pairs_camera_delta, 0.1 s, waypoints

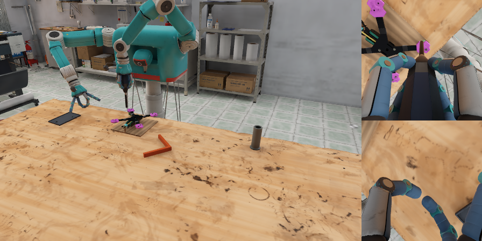R -529 -75 1434, 42 90 13, -73 25 64, 6, tips 0 -10 111, 96 0 108, 0 10 111, -96 0 109. L -299 -186 1374, -3 88 48, -90 -24 37, 27, tips 0 20 122, 20 0 122, 0 -20 122, -20 0 122. Base. Camera 635, 0 -90 -44

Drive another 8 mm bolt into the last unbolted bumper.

R: position x=-9 y=-2 z=-1 rotation rx=+7.9 ry=+14.8 rz=+4.5 grip=-1 thumb thumb_x=+0 thumb_y=+0 thumb_z=+0 index index_x=+0 index_y=+0 index_z=+0 middle middle_x=+0 middle_y=+0 middle_z=+0 ring ring_x=-1 ring_y=+0 ring_z=+0 | L: position x=+7 y=+0 z=+11 rotation rx=-2.3 ry=+4.2 rz=-0.3 grip=-14 thumb thumb_x=+0 thumb_y=-24 thumb_z=-14 index index_x=-35 index_y=-3 index_z=-25 middle middle_x=+0 middle_y=+36 middle_z=-27 ring ring_x=+35 ring_y=-3 ring_z=-26 | base forward=+0 left=+0 turn_left=+0.0
